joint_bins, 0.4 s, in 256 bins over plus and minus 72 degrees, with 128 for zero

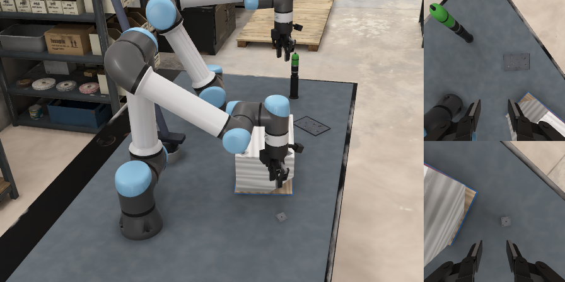R joints 5 2 119 120 90 -34, 492 -246 146, -1 0 -100, 63 -78 -1, 41. L joints -20 -25 113 88 90 30, 399 402 320, 0 1 -100, 76 -65 0, 46. Camera 736 -1582 1143, -28 80 -53, 95 29 -6

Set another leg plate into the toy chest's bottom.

124 141 131 144 128 131 120 128 128 128 128 128 128 137
